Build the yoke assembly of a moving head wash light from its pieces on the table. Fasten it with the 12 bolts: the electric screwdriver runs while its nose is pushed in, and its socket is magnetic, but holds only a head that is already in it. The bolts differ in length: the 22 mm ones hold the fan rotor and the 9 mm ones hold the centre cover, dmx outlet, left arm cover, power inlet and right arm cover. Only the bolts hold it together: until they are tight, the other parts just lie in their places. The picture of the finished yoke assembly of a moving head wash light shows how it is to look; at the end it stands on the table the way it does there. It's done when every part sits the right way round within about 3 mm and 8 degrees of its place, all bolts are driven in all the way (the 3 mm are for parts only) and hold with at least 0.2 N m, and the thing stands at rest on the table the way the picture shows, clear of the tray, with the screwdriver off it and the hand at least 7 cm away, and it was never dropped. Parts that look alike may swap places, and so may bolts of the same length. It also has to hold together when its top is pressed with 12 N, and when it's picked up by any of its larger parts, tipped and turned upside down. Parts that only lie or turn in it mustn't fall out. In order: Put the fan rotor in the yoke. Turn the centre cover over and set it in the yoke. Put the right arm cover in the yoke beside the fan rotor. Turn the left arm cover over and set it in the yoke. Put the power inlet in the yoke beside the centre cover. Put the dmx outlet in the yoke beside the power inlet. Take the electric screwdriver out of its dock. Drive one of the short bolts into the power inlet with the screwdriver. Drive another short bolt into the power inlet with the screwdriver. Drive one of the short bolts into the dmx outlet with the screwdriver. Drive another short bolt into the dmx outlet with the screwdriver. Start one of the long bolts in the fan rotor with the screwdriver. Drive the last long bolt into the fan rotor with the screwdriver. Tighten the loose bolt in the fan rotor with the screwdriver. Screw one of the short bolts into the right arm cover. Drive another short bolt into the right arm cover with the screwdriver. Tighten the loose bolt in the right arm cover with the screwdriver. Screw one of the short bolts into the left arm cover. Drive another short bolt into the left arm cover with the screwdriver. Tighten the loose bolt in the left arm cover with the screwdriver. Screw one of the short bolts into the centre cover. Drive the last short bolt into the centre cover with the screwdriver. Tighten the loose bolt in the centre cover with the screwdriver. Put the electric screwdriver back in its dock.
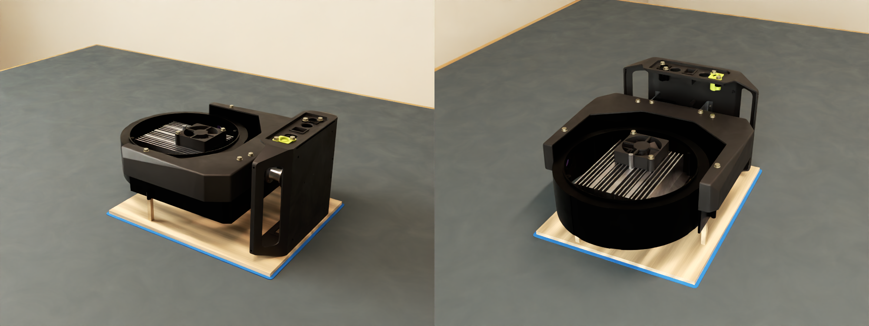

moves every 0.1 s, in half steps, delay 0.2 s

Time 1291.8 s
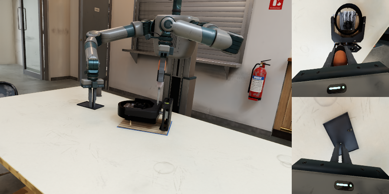C515 R426617604500600500586500551010e411515681 L523554535498600501507500600035e608501550

hold
hold
hold
hold
hold
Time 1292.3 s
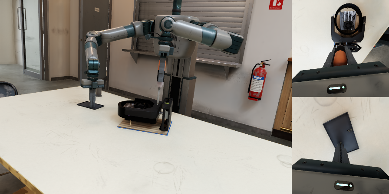C515 R426617604500600500586500551001e411515681 L523554535498600501507500600035e608501550

hold
hold
hold
hold
hold
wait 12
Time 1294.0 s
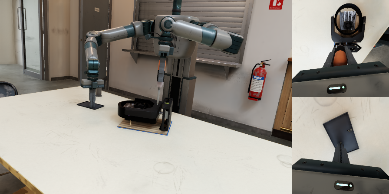C515 R426617604500600500586500551001e411515681 L523554535498600501507500600035e608501550

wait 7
L499498502
L497508503
L492516503
L488520501
L489516500
L493508501
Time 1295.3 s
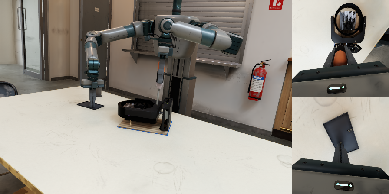C515 R426617604500600500586500551001e411515681 L523556535498600501507499600035e607502550

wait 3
L501496503
hold
L501498503
L502500501
L502502501
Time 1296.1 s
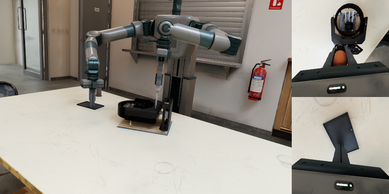C515 R426617604500600500586500551001e411515681 L521559535498600501507500600035e606503550

L502502501
L500502504
L500502504
L499502506
L500502504
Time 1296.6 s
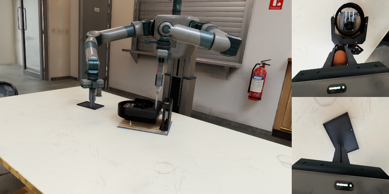C515 R426617604500600500586500551001e411515681 L522560535498600501507499600035e606504550

L500502504
L503502503
L501496503
hold
hold
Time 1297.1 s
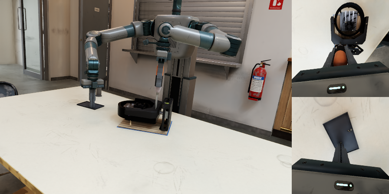C515 R426617604500600500586500551001e411515681 L522561535498600500507500600035e606504550

hold
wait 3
L501500503
L501502503
L501506503
L503508503
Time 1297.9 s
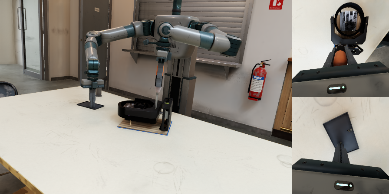C515 R426617604500600500586500551001e411515681 L522561535498600501507500600035e606504550

hold
hold
L500504504
hold
L498504504
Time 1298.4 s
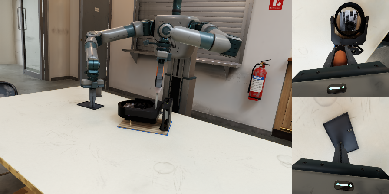C515 R426617604500600500586500551001e411515681 L522561535497600500507500600035e607504550

L499504502
hold
L502504501
hold
L503504503
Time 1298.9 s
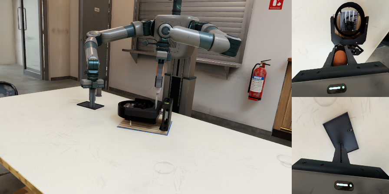C515 R426617604500600500586500551001e411515681 L521561535498600500507500600035e606504550

hold
L500504504
hold
L501502503
hold
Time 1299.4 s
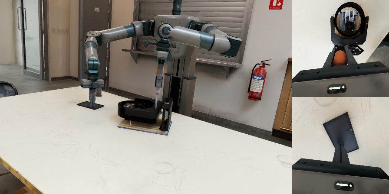C515 R426617604500600500586500551001e411515681 L522562535498600500507500600035e606505550

hold
L501498503
L501496503
L501494503
hold
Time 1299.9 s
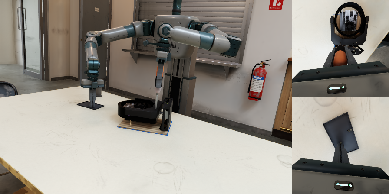C515 R426617604500600500586500551001e411515681 L522561535498600500507500600035e606504550

hold
hold
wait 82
R501492503
R499480502
R499466502500498500500
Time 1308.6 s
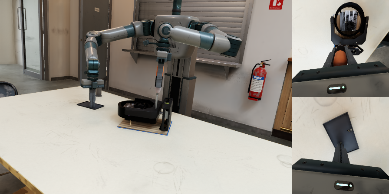C515 R426617604500600500586500551001e411515681 L522561535498600500507500600035e606504550

R500454500498492499500
R502454501496480498500
R501464503495464496500
R499474506492446494500
R498478505490434493500
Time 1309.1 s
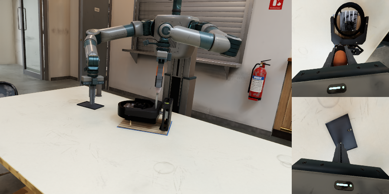C515 R426611603500600499584500555001e410511682 L522561535498600500507500600035e606504550

R499476506488428492500
R500474504487426494500
R500472504485424493500
R502472505485424495500
R500474504482424496500e489490524 L501492503
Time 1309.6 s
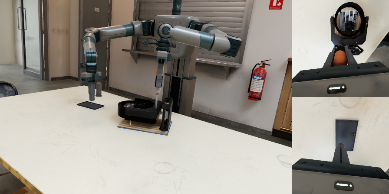C515 R425605604507599493546503589001e406509689 L522561535498600500507500600035e606504550

R502474505482424496500 L501484503
R500474504481424498500 L498470504
R501474503480424500500 L496454505
R500476504478424501500 L483450514503500503500
R500476504478426501500 L467456524506500507500
